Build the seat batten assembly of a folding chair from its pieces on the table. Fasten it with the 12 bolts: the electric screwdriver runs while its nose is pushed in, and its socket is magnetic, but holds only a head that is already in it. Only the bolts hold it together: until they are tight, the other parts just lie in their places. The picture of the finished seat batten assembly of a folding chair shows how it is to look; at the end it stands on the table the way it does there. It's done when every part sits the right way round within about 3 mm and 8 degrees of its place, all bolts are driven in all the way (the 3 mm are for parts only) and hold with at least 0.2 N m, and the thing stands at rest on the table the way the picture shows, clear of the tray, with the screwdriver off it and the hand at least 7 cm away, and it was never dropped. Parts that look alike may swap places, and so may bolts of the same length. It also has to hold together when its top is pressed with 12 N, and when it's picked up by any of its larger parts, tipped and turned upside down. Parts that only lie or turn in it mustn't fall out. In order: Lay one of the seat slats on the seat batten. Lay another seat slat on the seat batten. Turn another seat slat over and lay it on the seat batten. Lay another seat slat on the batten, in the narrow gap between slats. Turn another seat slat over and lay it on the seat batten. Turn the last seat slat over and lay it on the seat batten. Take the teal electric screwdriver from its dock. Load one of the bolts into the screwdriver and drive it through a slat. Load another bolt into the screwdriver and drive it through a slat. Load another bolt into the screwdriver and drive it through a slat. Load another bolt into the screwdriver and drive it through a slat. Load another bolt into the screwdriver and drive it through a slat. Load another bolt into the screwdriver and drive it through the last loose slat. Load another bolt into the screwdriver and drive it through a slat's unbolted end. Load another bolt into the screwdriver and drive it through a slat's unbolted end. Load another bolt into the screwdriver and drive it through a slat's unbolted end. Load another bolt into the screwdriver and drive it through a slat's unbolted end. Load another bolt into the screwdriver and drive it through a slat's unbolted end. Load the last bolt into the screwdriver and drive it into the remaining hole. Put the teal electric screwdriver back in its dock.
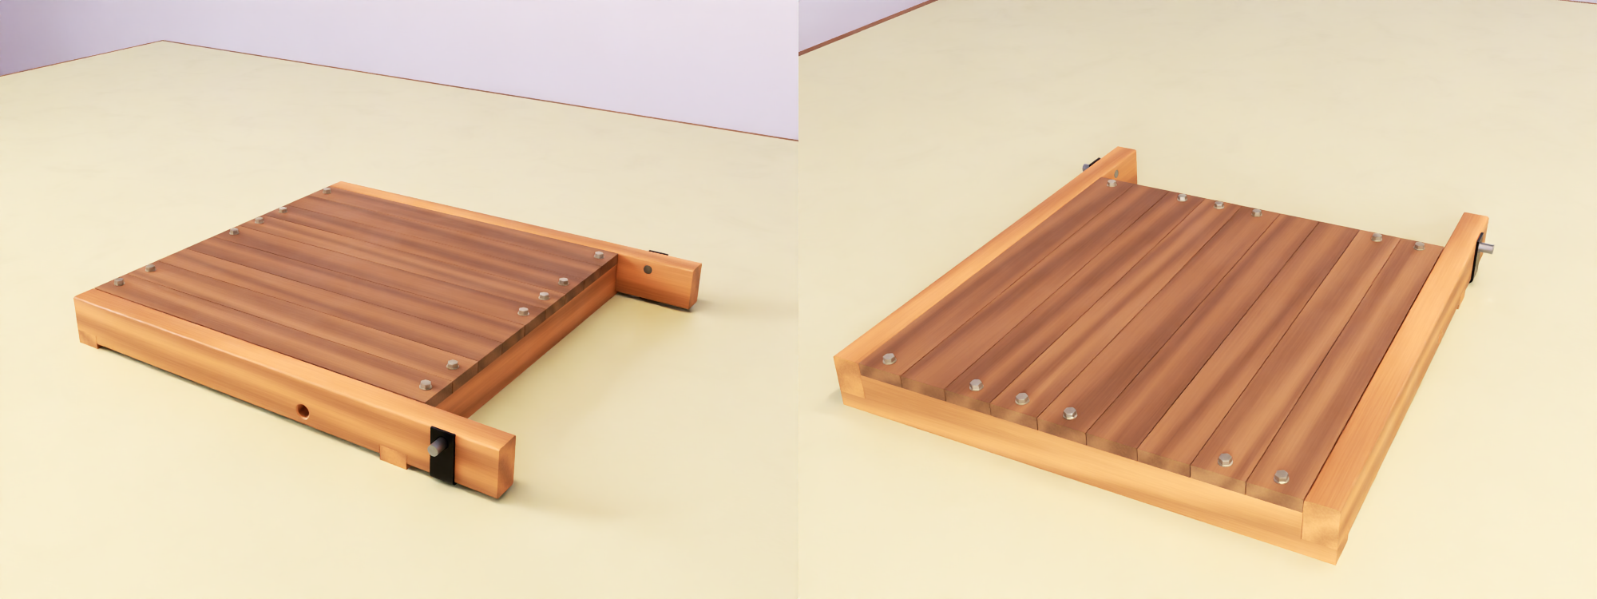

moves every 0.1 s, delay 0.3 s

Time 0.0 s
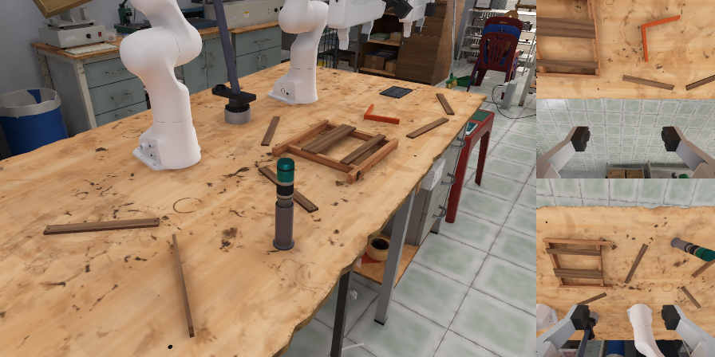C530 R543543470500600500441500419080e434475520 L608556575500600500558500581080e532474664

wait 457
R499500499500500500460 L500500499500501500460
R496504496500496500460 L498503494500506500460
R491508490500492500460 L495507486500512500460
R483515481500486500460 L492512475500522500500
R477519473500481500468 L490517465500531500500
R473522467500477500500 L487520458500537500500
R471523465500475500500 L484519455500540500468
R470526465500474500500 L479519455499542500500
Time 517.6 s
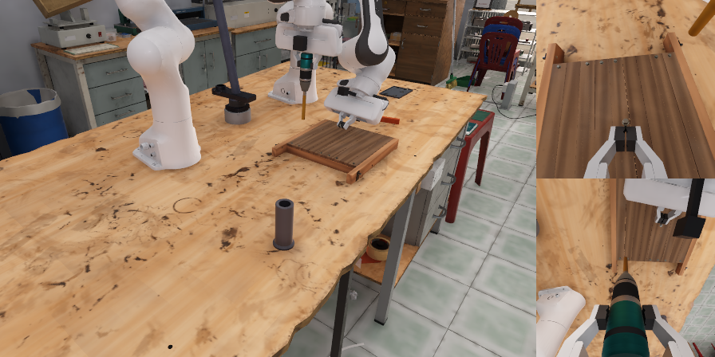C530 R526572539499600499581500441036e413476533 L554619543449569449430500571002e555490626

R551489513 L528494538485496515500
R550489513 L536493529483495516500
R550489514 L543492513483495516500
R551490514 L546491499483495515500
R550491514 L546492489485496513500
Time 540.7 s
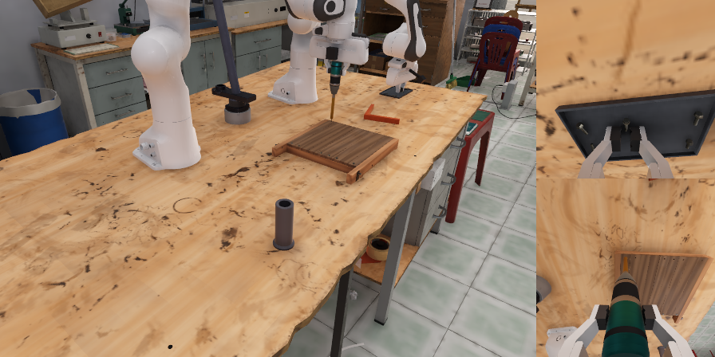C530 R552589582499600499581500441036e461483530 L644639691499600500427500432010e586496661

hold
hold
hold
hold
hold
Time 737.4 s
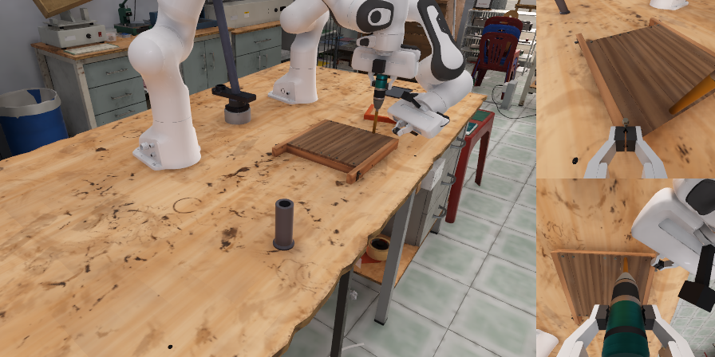C530 R584593556500600500581500442036e479495522 L597626543421550465459499591002e584513623

L501502501
L500502500
L500503500
L500503500
L500503501
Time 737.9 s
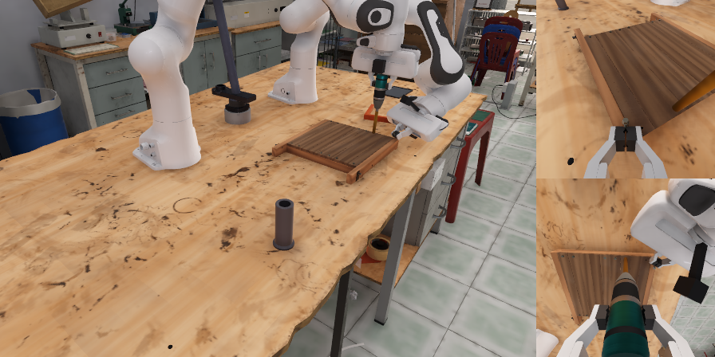C530 R584592556500600500581500442036e480495522 L597629543421550465459499591002e584515622

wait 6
R500504500
R499499499
R499494499
R499487499
R501477498 L500502501
R502463498 L499496501
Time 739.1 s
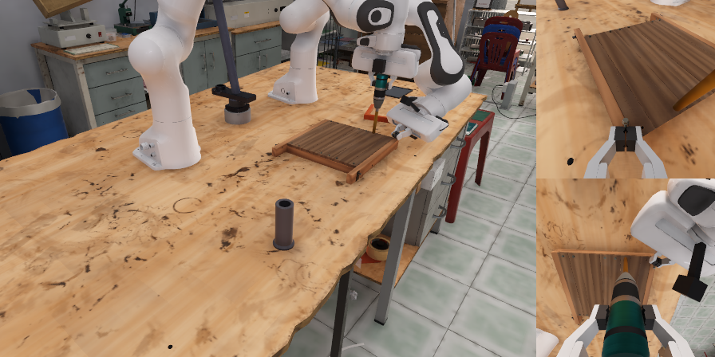C530 R584592556500600500581500442036e479494522 L597629543421550465459500591002e584515622

R502457499 L499486502500500501500
R504454500 L498471504498500503500
R505456500 L498464509497500506500
R506463500 L494470518495500513500
R505470501 L490481525492501520500
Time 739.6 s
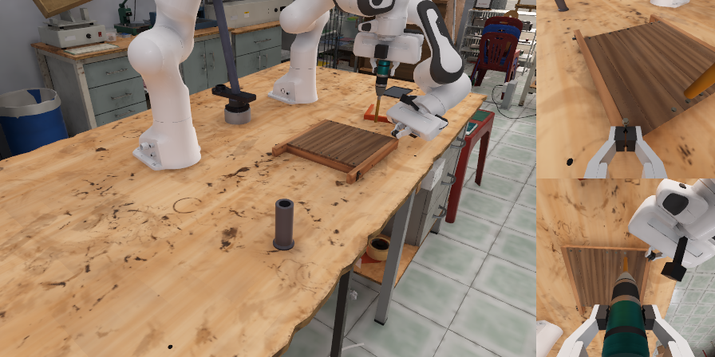C530 R584579555500600500581500442036e475491522 L597627543421549465459499591002e584513623

R504480501 L490488528490500523500
R503487500 L490488525491500521500
R501494500 L487487516494500515500
L483487506496501509500
L484488499498501505500
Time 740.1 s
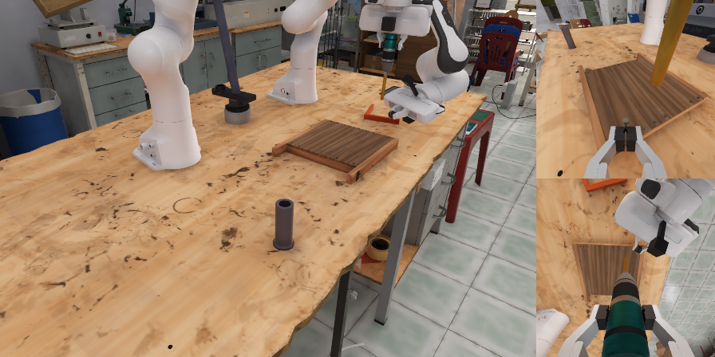C530 R587562556500600500581500442036e473489523 L593614552412525460459500591002e587509631

L490492498
L495496499
hold
hold
hold
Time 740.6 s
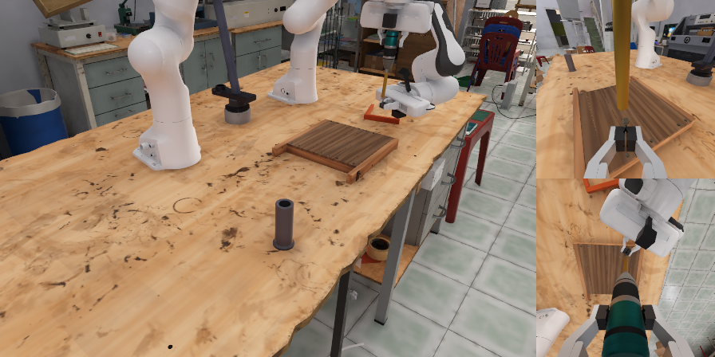C530 R587560556500600500581500442036e473489523 L587608556409509459459499591002e588509634

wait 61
L500497498
L501495497
L501493497
L500494499
L499495500
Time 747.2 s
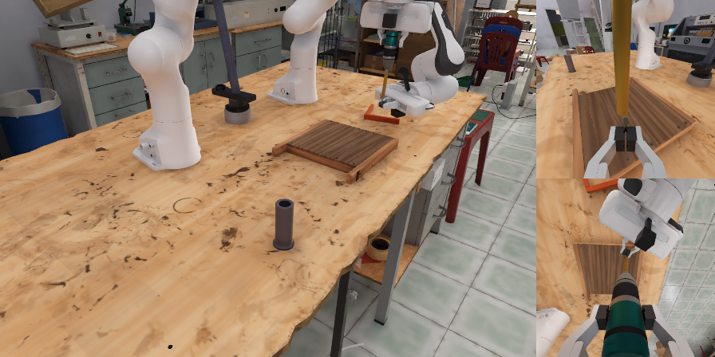C530 R587560556500600500581500441036e473489523 L586607555409508459459499591002e587508634

L499496500
L501498499
L502498498
R500500500 L502499500
L501499502
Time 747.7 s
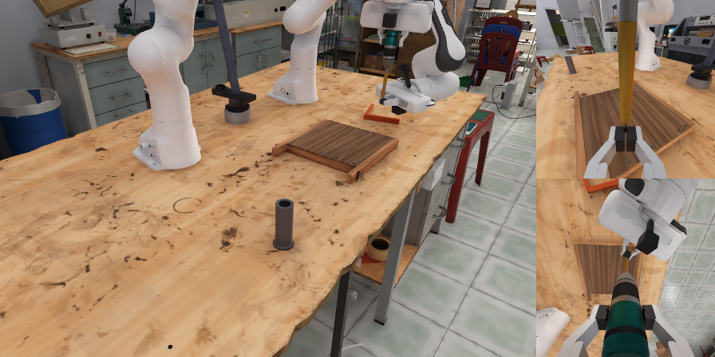C530 R587560556500600500581500441036e473489523 L586604555409509459459499591002e586507634

L500500503
L498499502
L497499500
L497499498
L498499497
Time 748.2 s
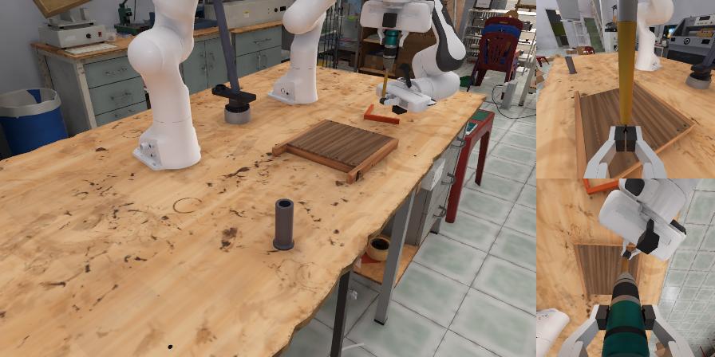C530 R587560556500600501581500442036e473489523 L586604555409509459459499591002e586507634

L500499497
L501498498
L502497500
L502497502
L502497503
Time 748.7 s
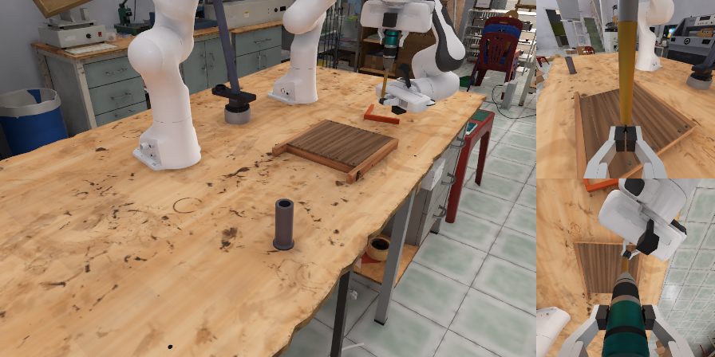C530 R587560555499600499581500441036e473489523 L586604554409509459459499591002e586506634

L500497501
L499496499
L499495499
L499495499
hold
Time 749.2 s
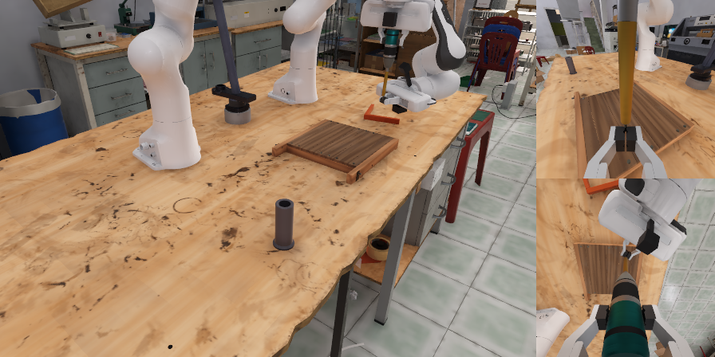C530 R587559556500600500581500442036e473489523 L586603555409509459459499591002e586506634

L500498500
L500502500
L500505500500500500504
hold
L500502501
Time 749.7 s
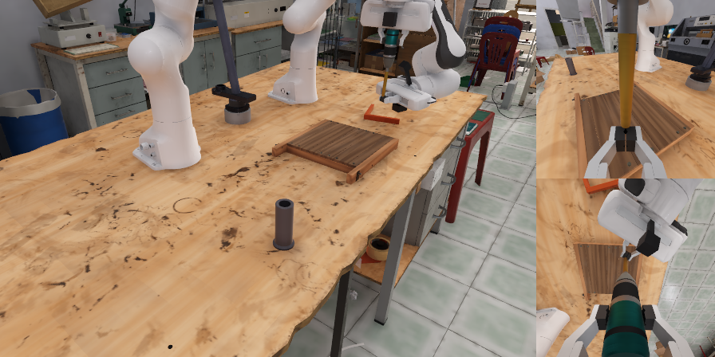C530 R587560556500600500581500442036e473489523 L586602555409509459459499591002e585505634

hold
hold
hold
hold
hold
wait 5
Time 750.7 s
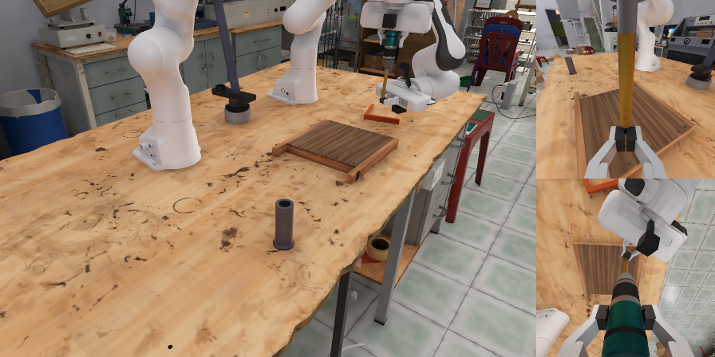C530 R587561556500600500581500441036e473489523 L586603555409509459459499591001e586506634

hold
hold
hold
hold
hold
hold
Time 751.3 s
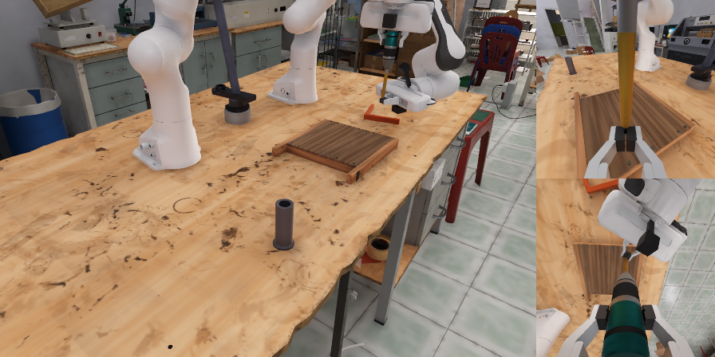C530 R587560556500600500581500441036e473489523 L586603555409509459459499591001e586506634

hold
L500501500500500500514
L500501500500500500508
hold
hold
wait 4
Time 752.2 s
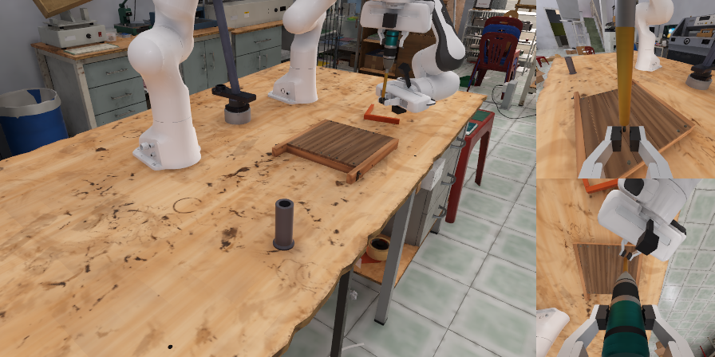C530 R587560555500600500581500441036e473489523 L586604555409509459459499591009e586506634

hold
L504501502
L510503504
R502498499 L518505509
R504498497 L525505512
R508511492 L530502514
R511528488 L530497513
R513541485 L526493511
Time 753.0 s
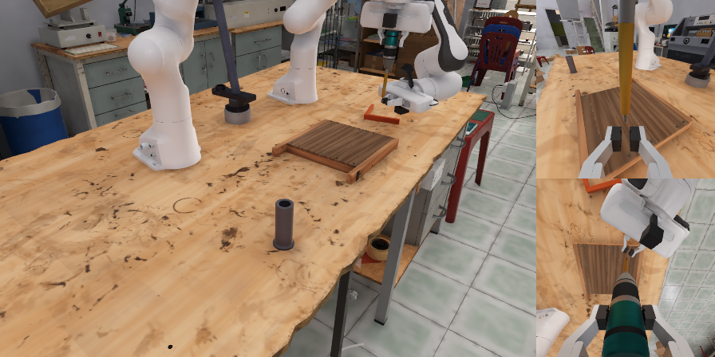C530 R587560555500600500581500442036e473489523 L590605556409509460459499591009e588508635

R513540486 L522491509
R510536489 L514493505
R506530494 L509495503
R502521499 L504498501
R500513500 L502499501
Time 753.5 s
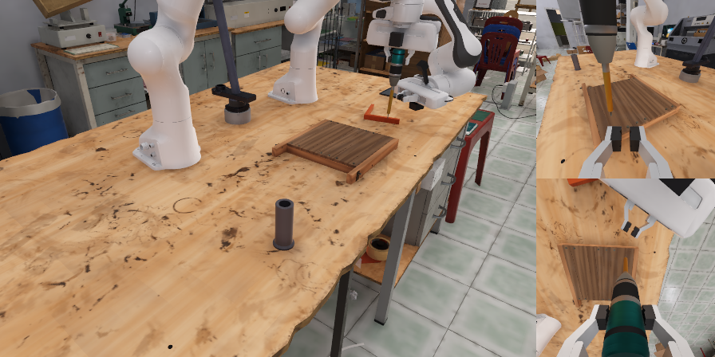C530 R593574550500600500581500442036e480495521 L604603563409509459459499591009e592511638

R500505499
R500502499
hold
hold
hold
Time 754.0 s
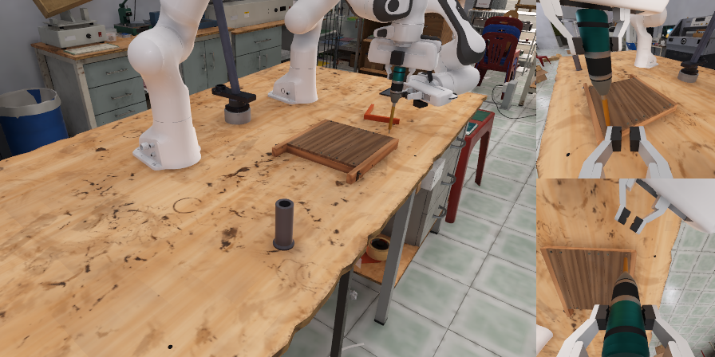C530 R595585548500600500581500442036e483498520 L606602564409509459459499591009e592511639

hold
hold
hold
hold
hold
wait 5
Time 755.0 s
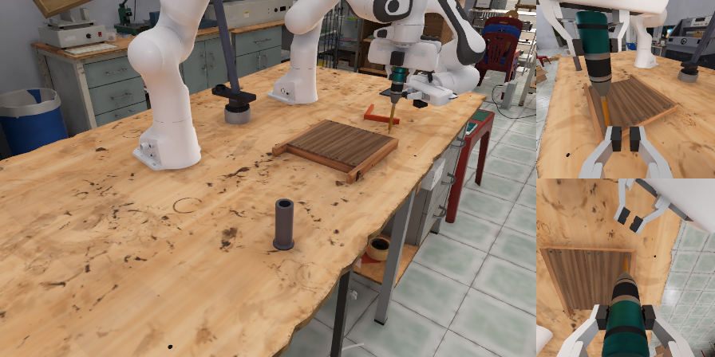C530 R595585548500600500581500442036e483498520 L606602564409509459459499591009e592511639

hold
R500500500
R501502500
R501504500
R501505500
R500505500
R500504501
R501503501
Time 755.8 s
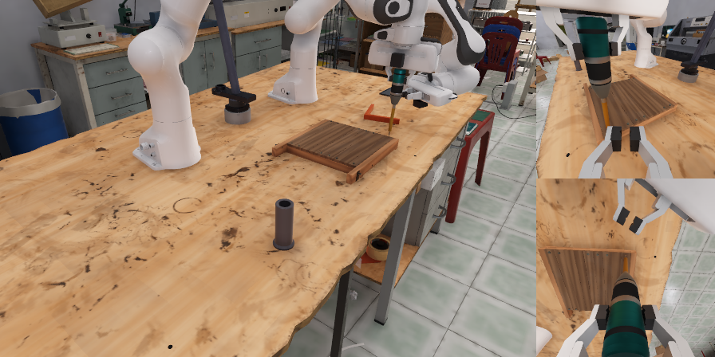C530 R595586548500600500581500442036e484499520 L606602564409509459459499591009e592511639

hold
R500501500
R498501500
R497501499
R498501497
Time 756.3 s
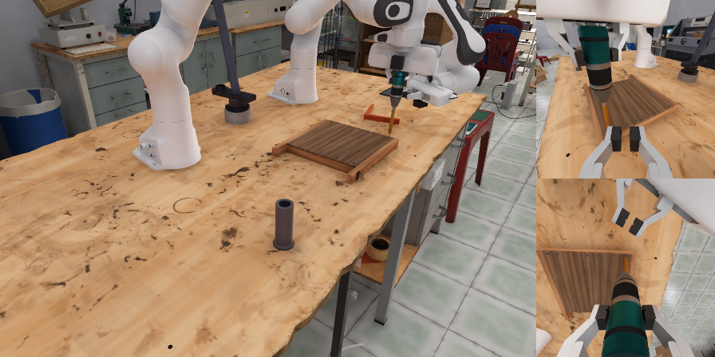C530 R595588548500600500581500442036e485500520 L606602564409509459459499591009e592511639

R501502497
R503502499
R503502501
R502502503
R500501502
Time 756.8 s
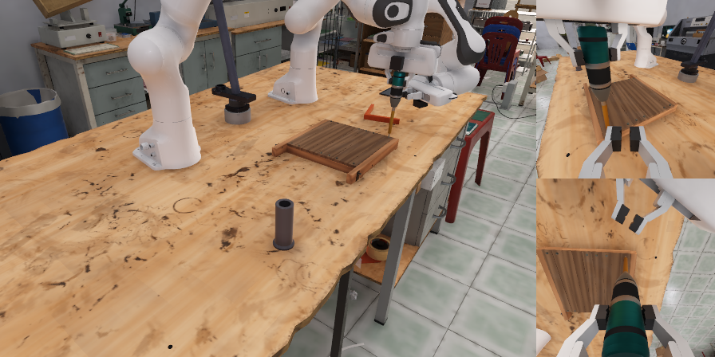C530 R595588547500600500581500441036e484499520 L606602564409509459459499591009e592511639

R499499501500500499500
R499499499
R499501499
hold
hold
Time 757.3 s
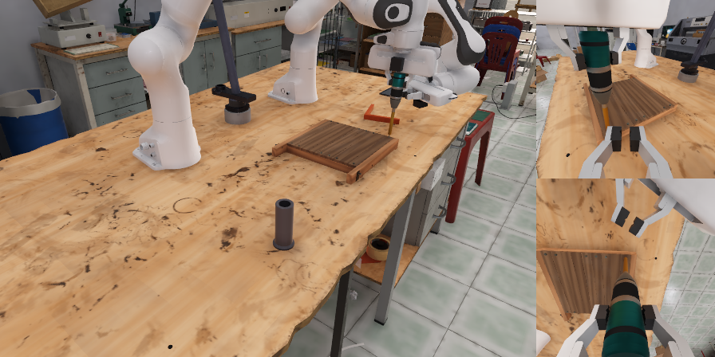C530 R595589548500600500581500442036e485500520 L606602564409509459459499591009e592511639

hold
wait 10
L500500500500500500497
R500500500 L495502499501498499500
R501501499 L488505499502494497500
R501503500 L479509497504489495497
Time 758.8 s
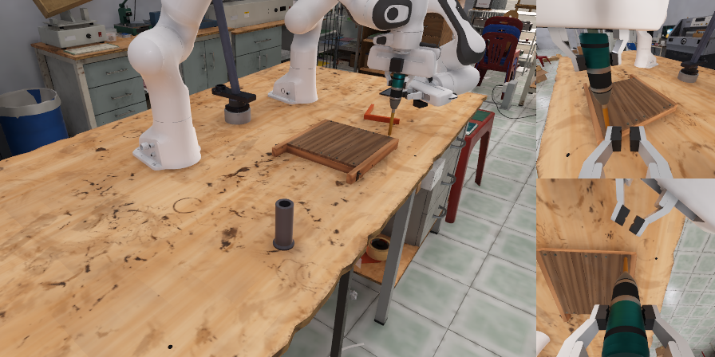C530 R595590548500600500581500441036e484500520 L606602564409509459459499591009e592511639

R500504500 L473513496507485493500
R499505500 L466515495508482492500
R499507500 L462515495509481490500
L461515496510480490500
R500506500 L461515497510479489500
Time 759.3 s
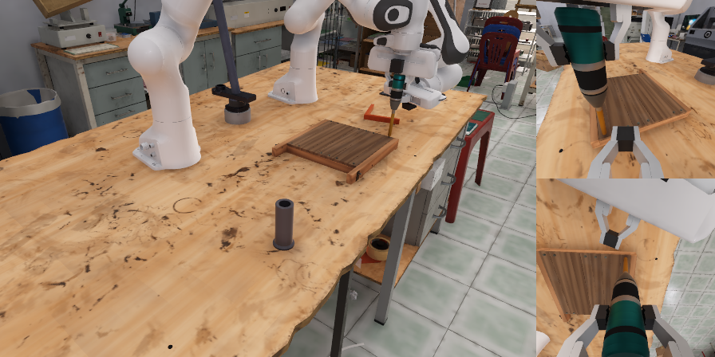C530 R595590548500600500581500441036e485500520 L597606562418518445444496583000e586503639

L462516498510479489500
L462516498510480490500
L470519499508484492500
L479524499506489495500
L490524499504495497500
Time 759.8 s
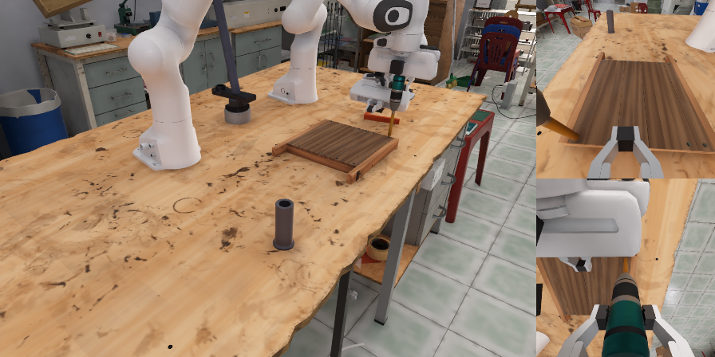C530 R595591548500600500581500441036e485500520 L577614560448541425417497556000e568489640

L496521499
L500515499500500500500
R500506500 L500511500
L500506499
L500505500
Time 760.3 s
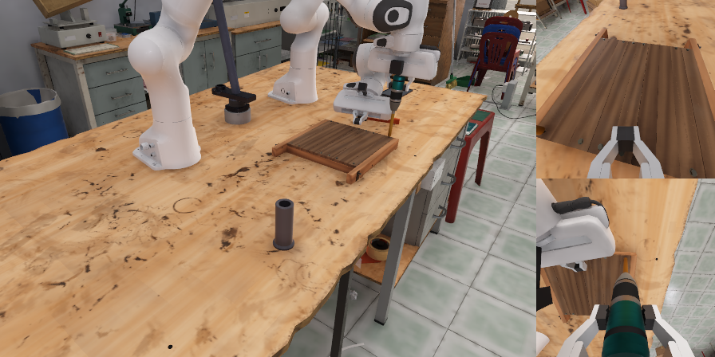C530 R595591548500600500581500442036e485500520 L569625560462550422410500544000e566490635

L500504500
R499505500 L500503500
L500502499
L500503500
L501503500
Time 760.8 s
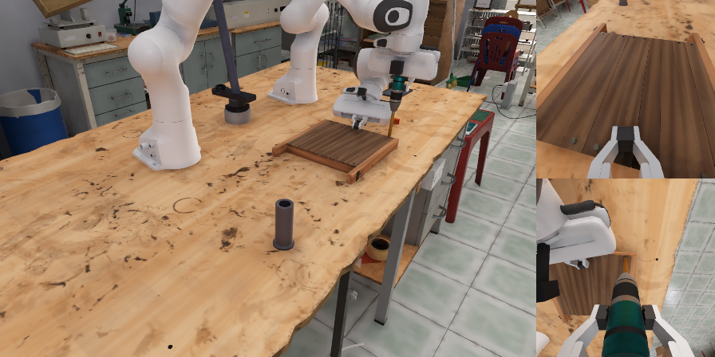C530 R595591548500600500581500441036e486501520 L569628560462550422410499544000e569493632

R500505501
hold
L500503501
R499505500
hold
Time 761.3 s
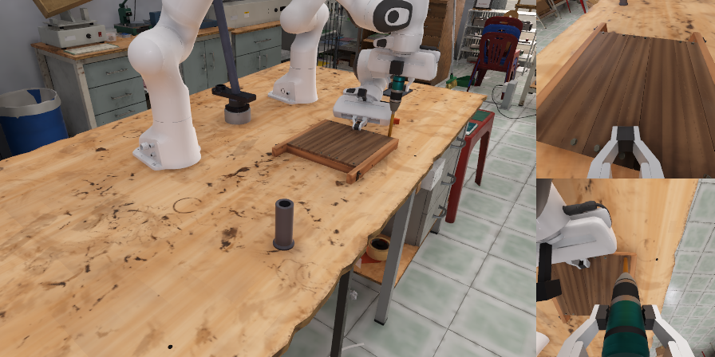C530 R595592548500600500581500441036e485501520 L569629559462550422410499544000e569494632

R500505500
R500506500
hold
hold
hold
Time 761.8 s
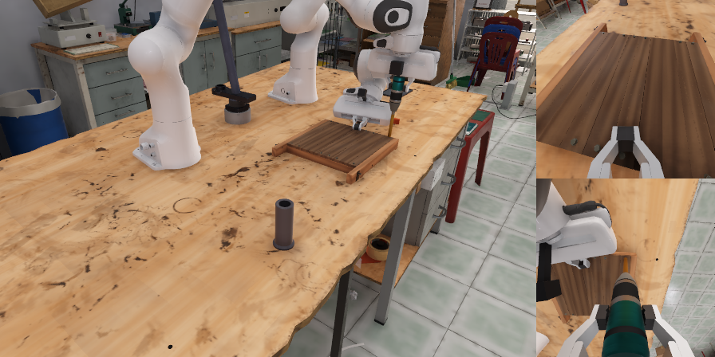C530 R595592548500600500581500441036e486501520 L570629559462550422410500544000e569494632

hold
R499506500
hold
hold
R500506500
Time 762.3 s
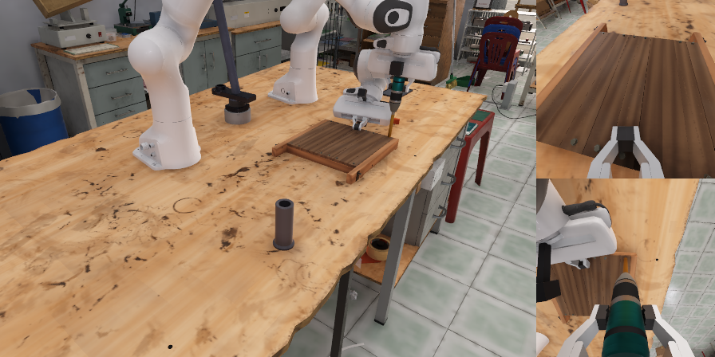C530 R595592548500600500581500441036e486501520 L570629559462550422410500544000e569494632

hold
hold
hold
hold
hold
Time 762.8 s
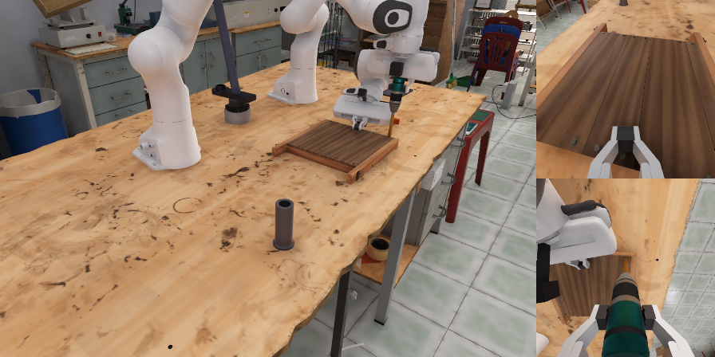C530 R595592548500600500581500441036e486501520 L570629559462550422410500544000e569494632

hold
hold
hold
hold
hold
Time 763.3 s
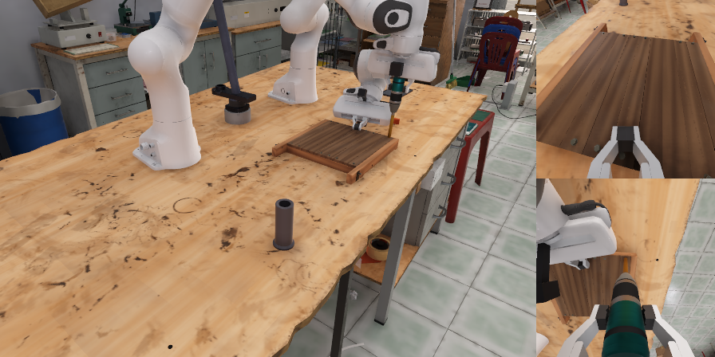C530 R595593548500600500581500441036e486501520 L570629559462550422410500544000e569494632

hold
hold
hold
hold
hold
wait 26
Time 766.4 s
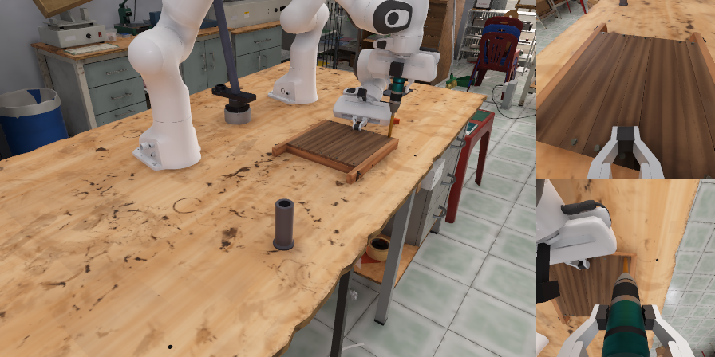C530 R595593548500600500581500441036e486501520 L570629559462550422410500544000e569494632

hold
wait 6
R499504500
R499499500
R499493500
R500486500
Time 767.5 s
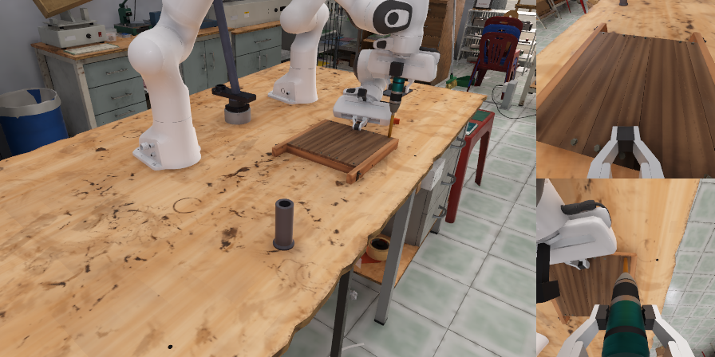C530 R595593548500600500581500441036e486501520 L570629559462550422410500544000e569494632

R500476500 L500502502
R499463497500499500500 L502499506
R496457492500498500500 L506494513
R486464477500495500500 L510485520
R475478464500491501500 L513475524
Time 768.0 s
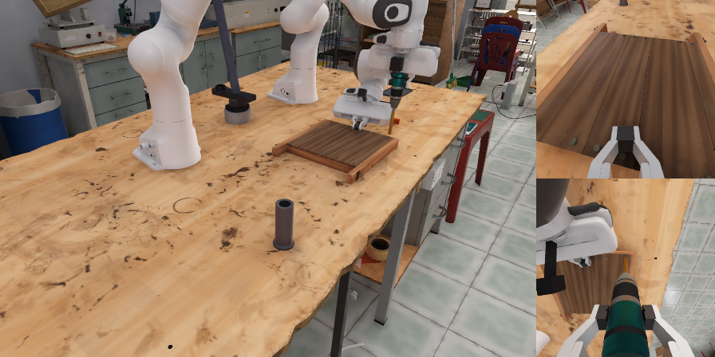C530 R595587548501600500581500441036e484499520 L569629559462550422410499544000e569494632

R469491454500490501500 L511465515
R467495454500490500500 L508456501
R466497454500490500500 L504451490
R467495455500490501500 L503450486
R468494455500490501500 L501452486
